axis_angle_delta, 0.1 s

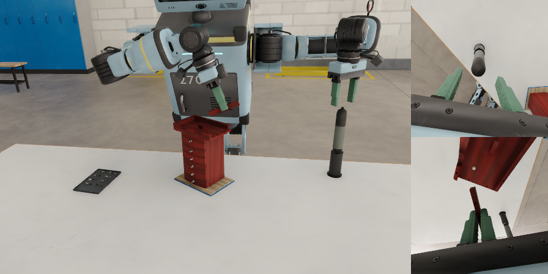R 446 129 280, -1 37 -93, -99 -10 -2, 7. L 308 485 264, 0 -1 -100, 64 -77 0, 62. Base. Camera 1378 272 575, -90 -19 -38, -20 98 -4

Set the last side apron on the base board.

right position: -0.1 -0.2 -1.1; rotation: -0.37 -0.32 0.87 13.7; gripper: 0.0
left position: 0.0 0.1 -0.1; rotation: 0.80 -0.60 0.00 0.5
base: 0.0 0.0 0.0
